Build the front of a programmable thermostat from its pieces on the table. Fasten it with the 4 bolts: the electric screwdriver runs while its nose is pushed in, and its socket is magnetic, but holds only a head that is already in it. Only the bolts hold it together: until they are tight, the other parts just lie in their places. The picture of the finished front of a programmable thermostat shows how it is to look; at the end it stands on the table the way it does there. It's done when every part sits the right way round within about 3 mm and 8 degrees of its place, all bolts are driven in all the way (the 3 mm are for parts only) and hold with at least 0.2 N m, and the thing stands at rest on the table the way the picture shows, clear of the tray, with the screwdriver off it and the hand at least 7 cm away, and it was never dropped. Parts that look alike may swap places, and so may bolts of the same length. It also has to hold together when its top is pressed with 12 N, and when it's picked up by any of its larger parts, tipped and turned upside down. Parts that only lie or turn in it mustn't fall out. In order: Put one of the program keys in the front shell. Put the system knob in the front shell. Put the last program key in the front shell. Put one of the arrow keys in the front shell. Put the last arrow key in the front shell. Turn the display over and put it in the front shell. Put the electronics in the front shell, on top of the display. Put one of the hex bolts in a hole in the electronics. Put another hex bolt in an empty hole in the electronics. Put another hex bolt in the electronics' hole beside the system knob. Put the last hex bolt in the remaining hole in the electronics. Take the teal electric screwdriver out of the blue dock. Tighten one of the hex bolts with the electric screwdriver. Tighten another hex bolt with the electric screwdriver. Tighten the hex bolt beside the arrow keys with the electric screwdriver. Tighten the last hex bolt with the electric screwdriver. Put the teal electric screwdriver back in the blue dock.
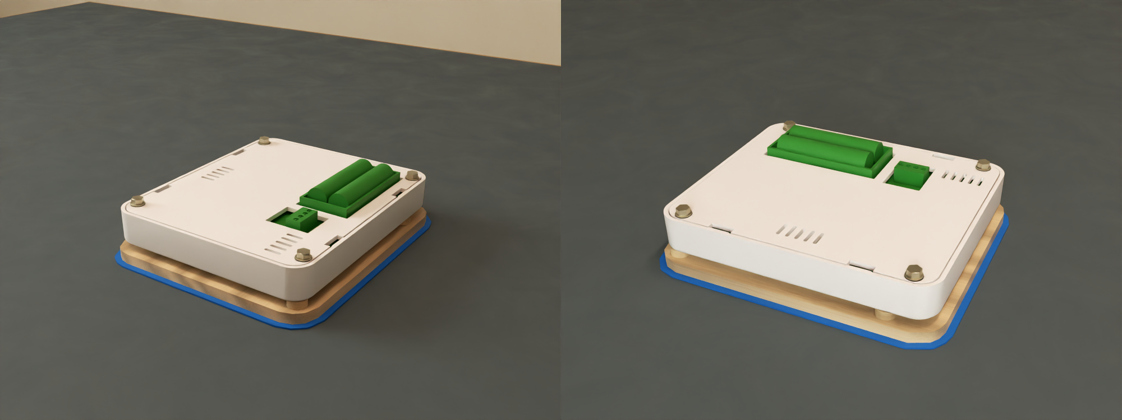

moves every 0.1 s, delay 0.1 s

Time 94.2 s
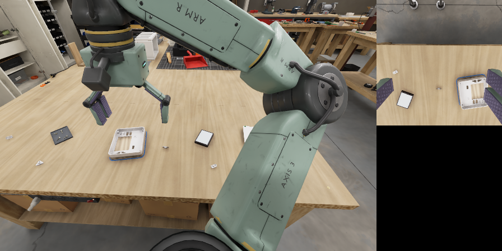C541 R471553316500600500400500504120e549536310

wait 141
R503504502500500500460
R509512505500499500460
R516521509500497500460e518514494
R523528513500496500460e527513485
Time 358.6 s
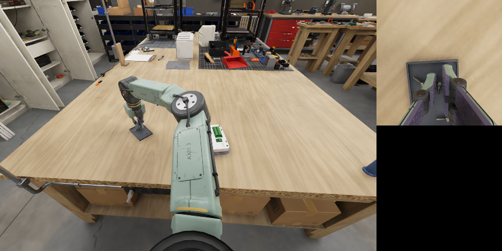C542 R432636406491599511577500564008e502564337

R529470500503508491500
R543482501504512487500
R552494502506515485500
R554498503508516484500e514489494
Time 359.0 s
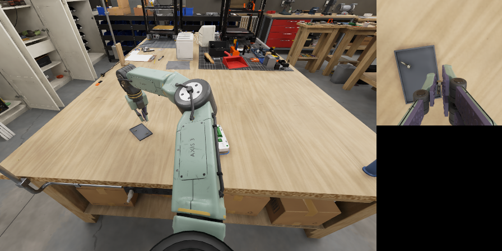C541 R443623407504599516583488555008e506554334

R554498501510517483500e517496495
R554498500512517484500e522503497
R553498498515516485500e525503497
R553498497517516485500e526505497
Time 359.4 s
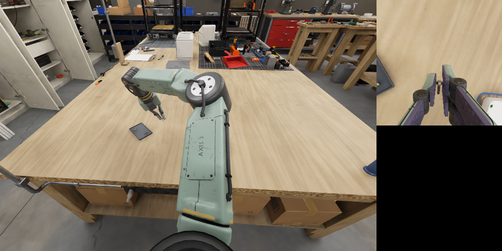C542 R467621407532591526587461529008e514550332

R554497496521517486500
R553497496525516488500e525498493
R551496494530514489500e528503492
R547496493534512492500
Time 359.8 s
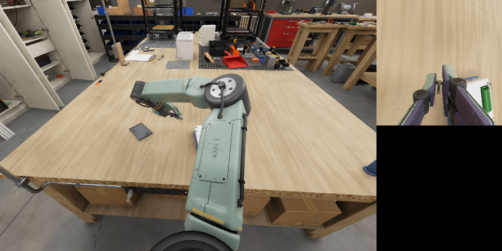C542 R487620406553576538582443499008e525550330

R536495492536508496500
R528495490538504501500
R518496488538500506500
R510496486537497510500
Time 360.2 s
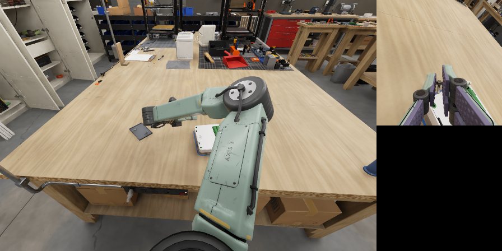C541 R505618403566546560574447458008e536550326

R503501487531494511500e514508496
R500510490522494510500
R499518494513496507500
R499521497
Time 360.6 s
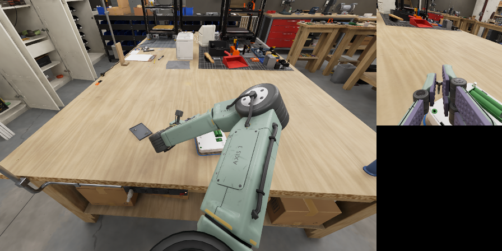C541 R508619397556518581583486446008e543554324

R499518499
R500509500
hold
hold
